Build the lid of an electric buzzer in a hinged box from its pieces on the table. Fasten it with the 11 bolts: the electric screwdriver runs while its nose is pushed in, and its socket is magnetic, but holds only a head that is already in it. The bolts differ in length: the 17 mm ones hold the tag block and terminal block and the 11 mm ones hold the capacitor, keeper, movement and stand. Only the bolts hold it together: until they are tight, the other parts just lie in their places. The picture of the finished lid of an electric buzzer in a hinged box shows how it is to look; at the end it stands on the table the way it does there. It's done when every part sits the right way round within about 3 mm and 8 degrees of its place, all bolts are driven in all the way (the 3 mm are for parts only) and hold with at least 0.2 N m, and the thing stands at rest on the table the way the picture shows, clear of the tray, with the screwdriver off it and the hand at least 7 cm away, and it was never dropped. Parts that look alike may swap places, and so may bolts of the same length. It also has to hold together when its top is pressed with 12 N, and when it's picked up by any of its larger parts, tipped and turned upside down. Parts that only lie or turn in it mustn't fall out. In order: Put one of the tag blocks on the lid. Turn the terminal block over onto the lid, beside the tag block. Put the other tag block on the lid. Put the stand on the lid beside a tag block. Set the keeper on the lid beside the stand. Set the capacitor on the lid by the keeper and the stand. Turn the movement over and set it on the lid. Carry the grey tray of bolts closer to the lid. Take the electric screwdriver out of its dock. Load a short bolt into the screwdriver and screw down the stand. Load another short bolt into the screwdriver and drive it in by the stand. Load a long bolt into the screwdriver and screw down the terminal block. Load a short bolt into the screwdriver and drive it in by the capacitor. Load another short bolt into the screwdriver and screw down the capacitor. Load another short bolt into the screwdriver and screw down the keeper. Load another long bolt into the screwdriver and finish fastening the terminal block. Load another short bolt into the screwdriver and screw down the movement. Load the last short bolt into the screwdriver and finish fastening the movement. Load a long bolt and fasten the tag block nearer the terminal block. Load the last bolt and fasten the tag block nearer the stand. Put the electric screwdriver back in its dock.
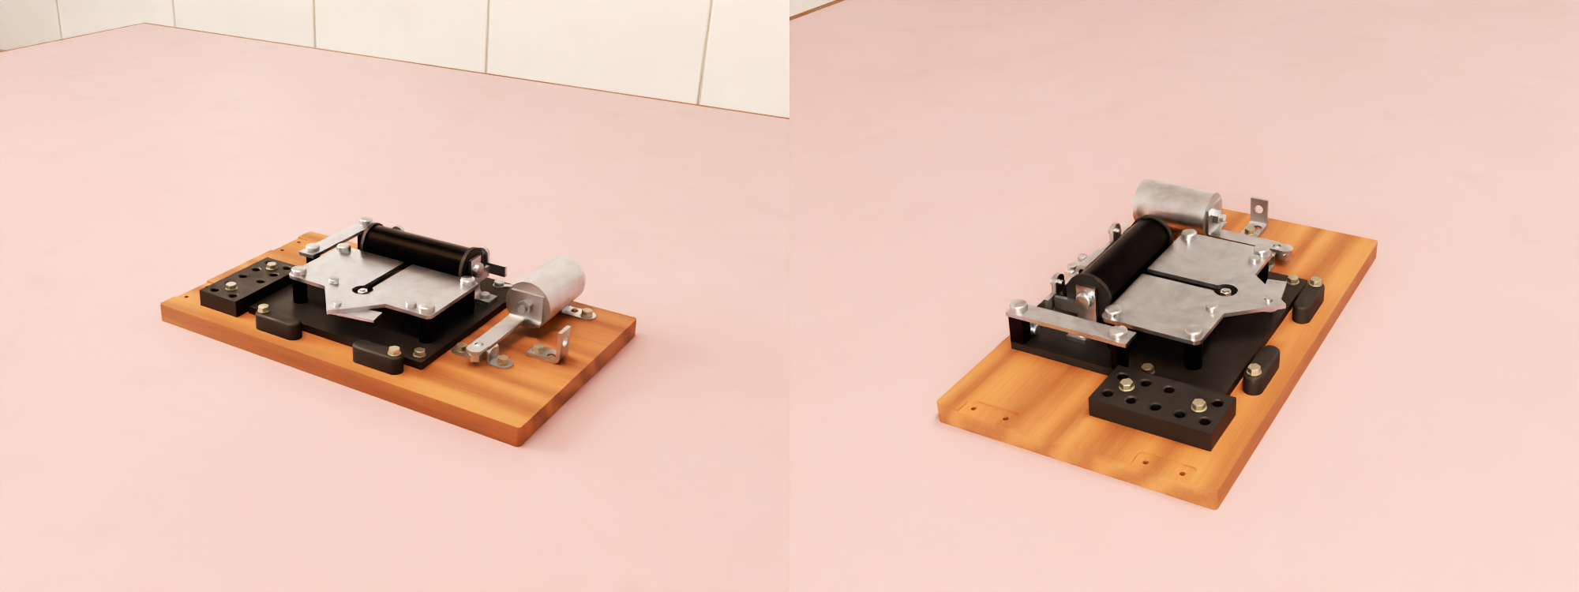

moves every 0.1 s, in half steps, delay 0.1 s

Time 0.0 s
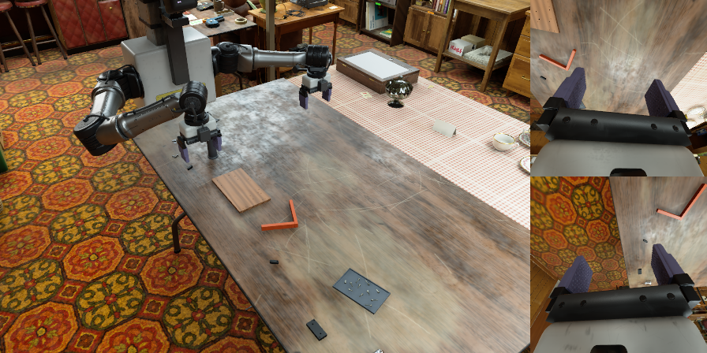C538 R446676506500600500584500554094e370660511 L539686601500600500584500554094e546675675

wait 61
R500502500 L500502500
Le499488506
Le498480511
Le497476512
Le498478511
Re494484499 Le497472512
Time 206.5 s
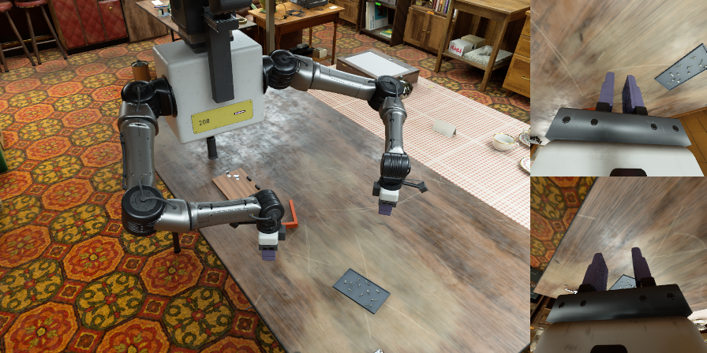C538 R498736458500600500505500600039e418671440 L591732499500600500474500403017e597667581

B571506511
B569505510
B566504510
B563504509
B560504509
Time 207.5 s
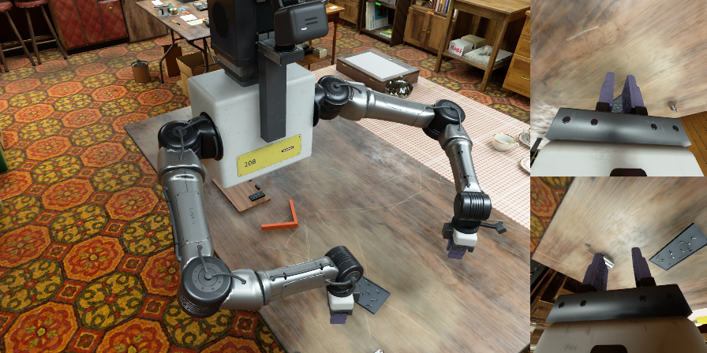C538 R540736407500600500498500600039e463671383 L630732454500600500481500402017e632667536

B537501506
B533500505
B528500504
B523501503
B519500503
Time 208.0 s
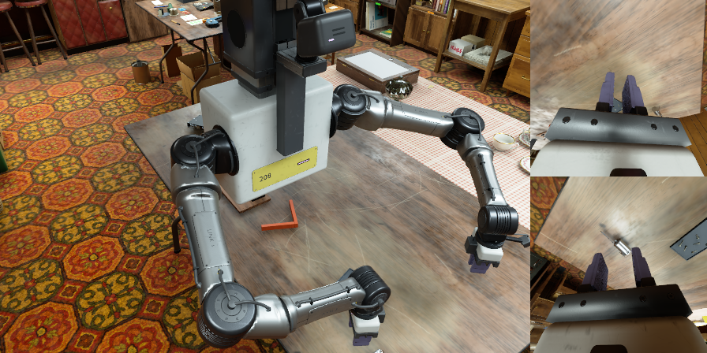C538 R551736393500600500496500600039e476671366 L641732442500600500483500402017e641667523

B514500502
B509500501
hold
hold
hold
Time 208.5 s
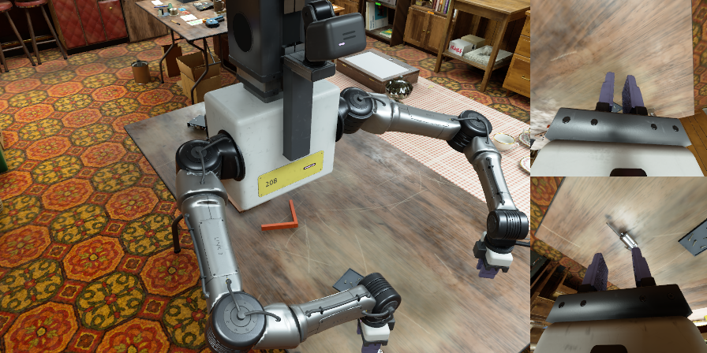C538 R555736389500600500496500600039e480671361 L644732439500600500483500401017e644667518

hold
hold
hold
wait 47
R500500500500500500495
R502508501500492500500
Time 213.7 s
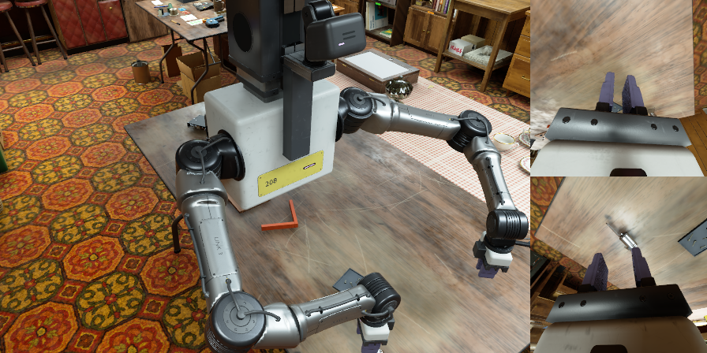C538 R555736389500600500496500600039e480671361 L644732439500600500483500401017e644667518

R506522501500480500500
R511536505500466500500
R513546506500454500500
R513552506500448500500
R514554504500450500500
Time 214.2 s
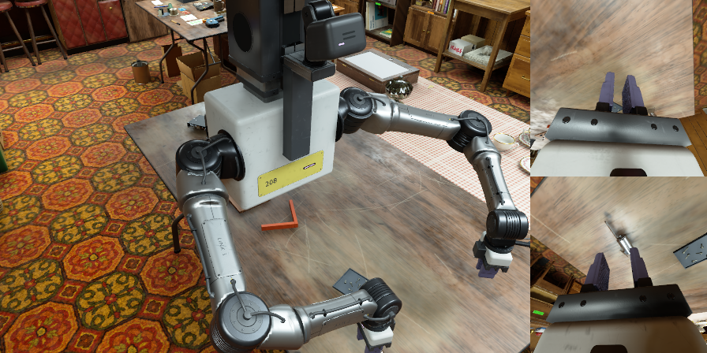C538 R557742390500600500473500596034e483674363 L644732439500600500483500401017e644667518

R512552503500460500500
R510546504500472500500
R503536502498486499500
R502524501
R500516500500498500500
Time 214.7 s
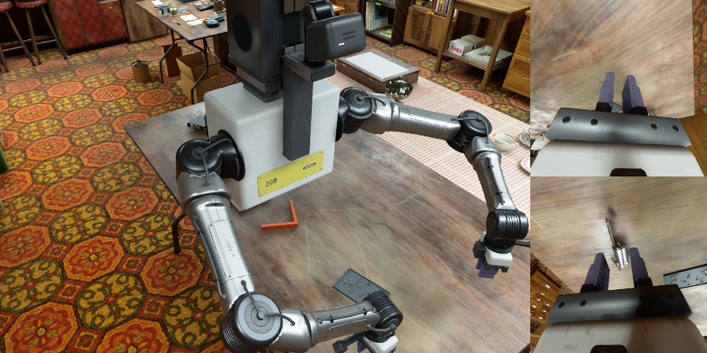C538 R560755391500600500445500583034e487679366 L644732439500600500483500401017e644667518

hold
hold
hold
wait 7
R500502500
R500512500
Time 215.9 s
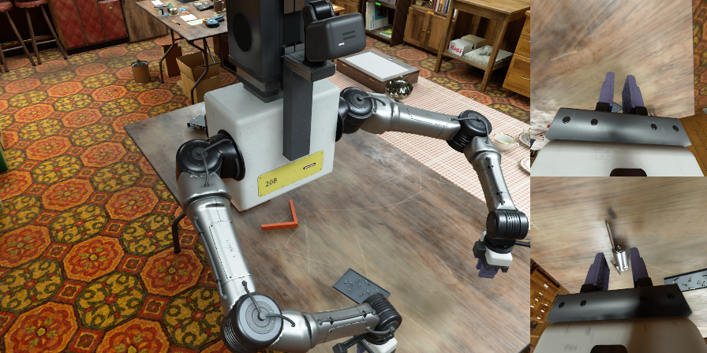C538 R560757391500600500444500583034e487680367 L644732439500600500483500401017e644667518

R500522500e504506505
R499526502498500499500
R500524500
R500526500
R500524500
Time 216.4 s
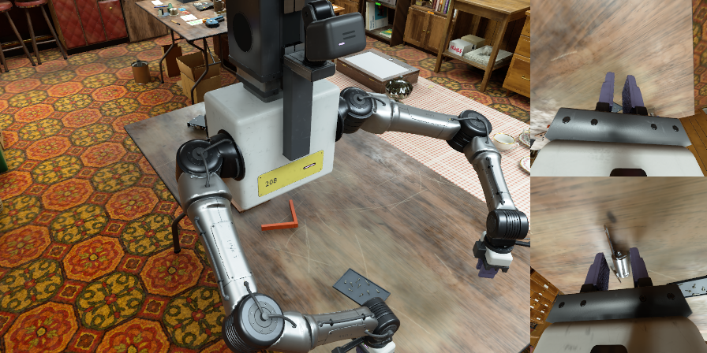C538 R560762391500600499444501583034e488682368 L644732439500600500483500401017e644667518

R500522500499500497500
R500516500
R498510499
hold
R500500500
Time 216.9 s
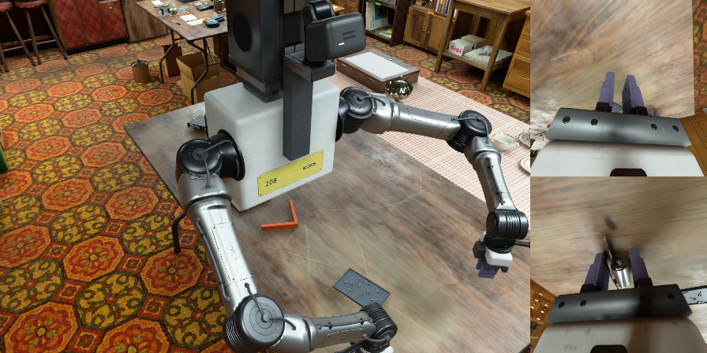C538 R560766391501600499444502583034e488685369 L644732439500600500483500401017e644667518

R500500500500500500465
hold
hold
hold
hold
hold
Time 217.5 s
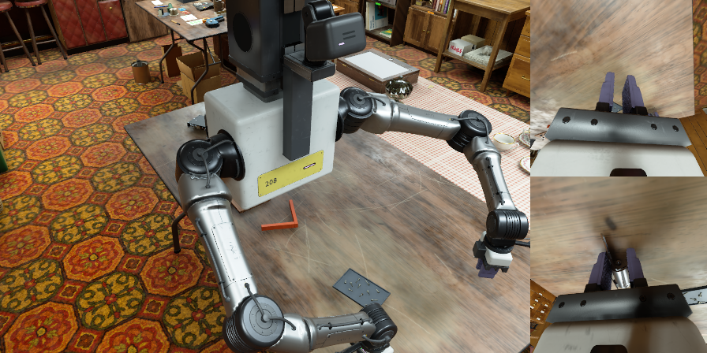C538 R560767391501600499444502583026e488685369 L644732439500600500483500401017e644667518

hold
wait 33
R500486500 L493496496498494503518
R500460500 L481488486495486511500
R503434499499504497500 L466480472493474519500
R506418501498512492500e487458475 L453472461490464527500
